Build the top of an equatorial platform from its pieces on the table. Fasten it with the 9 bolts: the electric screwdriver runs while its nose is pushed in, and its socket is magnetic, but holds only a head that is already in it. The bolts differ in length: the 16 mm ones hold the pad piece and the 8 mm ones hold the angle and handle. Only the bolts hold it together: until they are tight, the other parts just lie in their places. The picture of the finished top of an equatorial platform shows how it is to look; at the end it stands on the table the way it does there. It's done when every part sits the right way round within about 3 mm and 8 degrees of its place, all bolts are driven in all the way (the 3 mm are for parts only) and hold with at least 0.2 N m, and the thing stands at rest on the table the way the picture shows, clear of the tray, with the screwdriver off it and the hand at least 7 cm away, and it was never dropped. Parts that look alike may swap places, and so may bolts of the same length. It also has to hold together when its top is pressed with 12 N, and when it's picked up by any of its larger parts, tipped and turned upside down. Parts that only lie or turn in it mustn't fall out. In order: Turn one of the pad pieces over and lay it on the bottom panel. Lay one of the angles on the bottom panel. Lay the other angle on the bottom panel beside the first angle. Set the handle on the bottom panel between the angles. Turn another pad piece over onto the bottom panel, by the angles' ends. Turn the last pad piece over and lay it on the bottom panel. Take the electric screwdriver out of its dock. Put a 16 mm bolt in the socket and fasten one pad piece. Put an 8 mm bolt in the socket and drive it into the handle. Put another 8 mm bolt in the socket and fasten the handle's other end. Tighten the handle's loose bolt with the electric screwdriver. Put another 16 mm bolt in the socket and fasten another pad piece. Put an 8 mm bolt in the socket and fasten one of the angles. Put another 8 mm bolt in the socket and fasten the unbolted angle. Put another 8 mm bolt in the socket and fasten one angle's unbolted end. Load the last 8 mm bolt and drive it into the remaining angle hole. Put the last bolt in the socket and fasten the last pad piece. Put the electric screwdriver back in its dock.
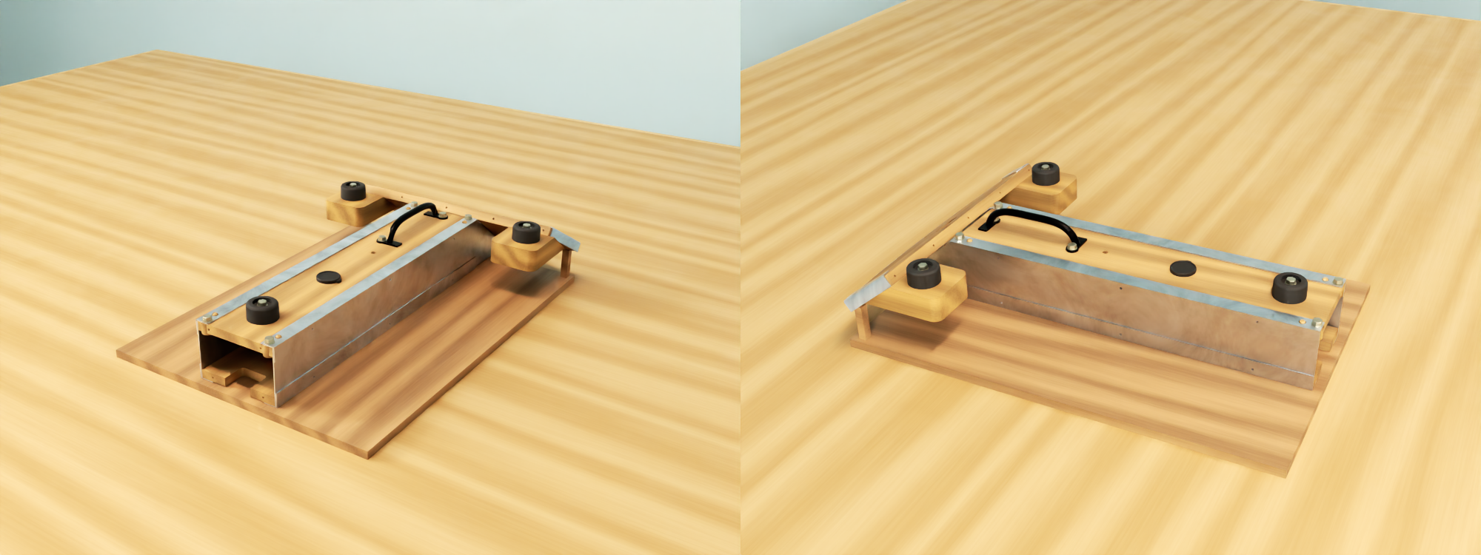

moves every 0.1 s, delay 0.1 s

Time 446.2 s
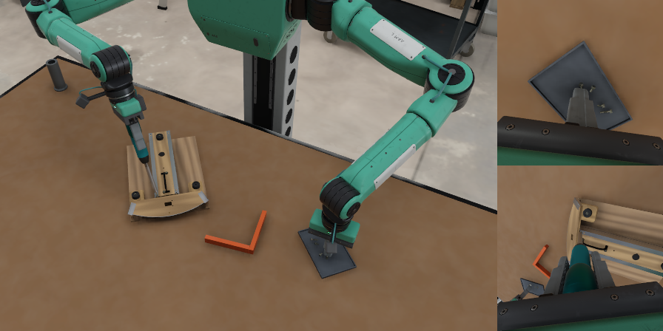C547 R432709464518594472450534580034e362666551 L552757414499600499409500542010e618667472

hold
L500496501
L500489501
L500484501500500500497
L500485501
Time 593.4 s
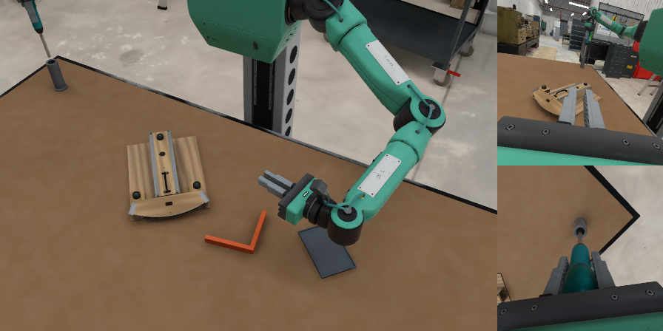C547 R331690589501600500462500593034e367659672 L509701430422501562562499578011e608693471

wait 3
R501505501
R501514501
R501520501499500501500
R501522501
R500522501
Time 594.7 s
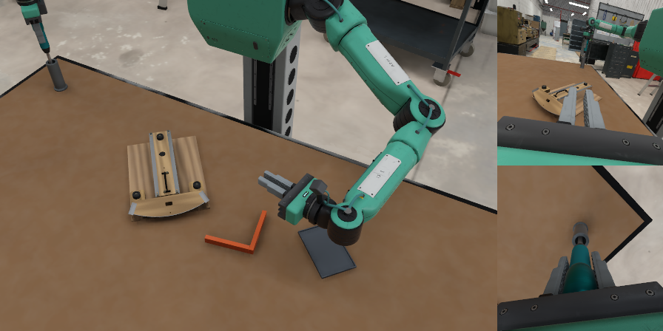C547 R331710590500600500462500593034e369658675 L509701430422501562562499578011e608693471

R502518501
R502513501
R501509501
R501508501
R501507500
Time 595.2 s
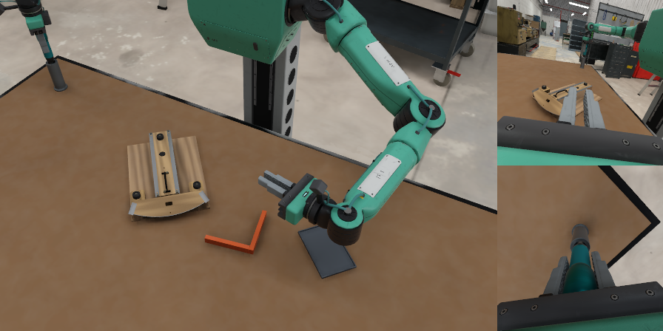C547 R331719590500600500462500593034e370658675 L509701430422501562562500578011e608693471

R501505500
R501503500
R500502500500500500522
R500502500
hold
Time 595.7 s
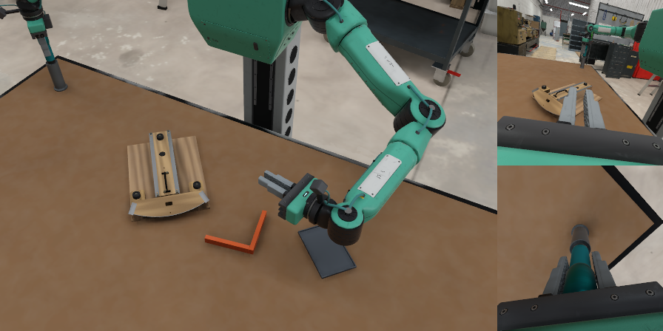C547 R332721590501600500462500593047e369657674 L510701430422501562562500578011e608693471

hold
hold
hold
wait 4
R501498501
R501492501
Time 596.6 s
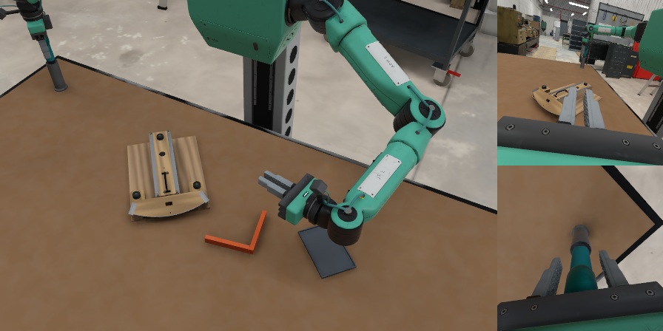C547 R331721590501600500462500593056e369657674 L509701430422501562562500578011e608693471

R501483501
R501470500
R500459500e499504499
R501453499 Le498499499
R501455499e495504494
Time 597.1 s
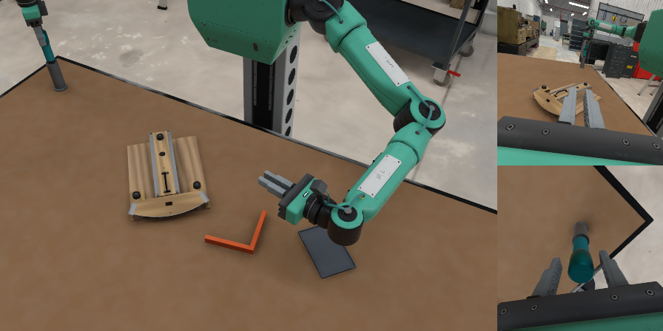C547 R332705589500600500462500593056e369658674 L509701430422501562562499578011e608693471

R501465500 Le498498500
R501478502e496505495
R500488501 Le498497499
Re498506498
Le498496499
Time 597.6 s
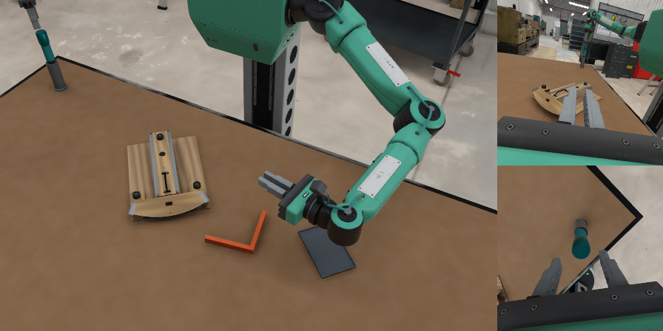C547 R331694589501600500462500593056e368658673 L509701430422501562562499578011e608694471

Re499505499
Le498497500
Re499505499
Le498497499
Re498507498
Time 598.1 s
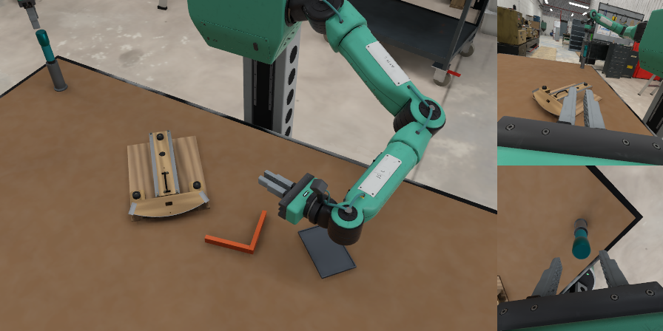C547 R332694589501600500462500593056e368657673 L510702430422501562562500578011e608693471

Le498496499
Re499505499
Le498497500
Re499505499
Le498497499
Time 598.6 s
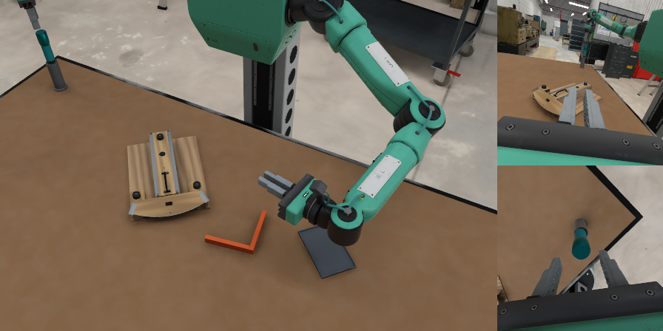C547 R331694589501600500462500593056e368658673 L509701430422501562562500578011e608694471

Re498506498
Le498496500
Re499505499
Le498498499
Re499505499
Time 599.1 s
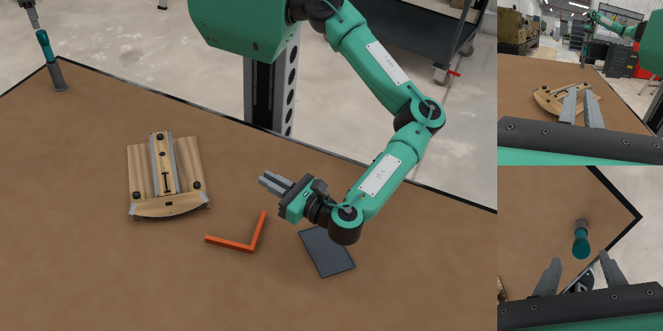C547 R331694589500600500462500593056e368658673 L509702430422501562562500578011e608693471

Le498497499
Re499504499
Le498497500
Re499505499
Le498497499
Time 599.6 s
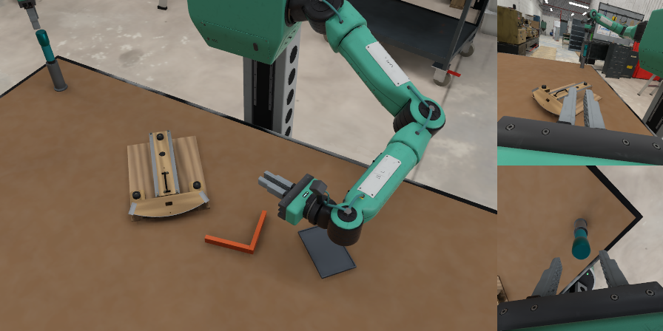C547 R331694589501600500462500593056e368658673 L509701430422501562562500578011e608694471

Re498506498
hold
hold
hold
hold
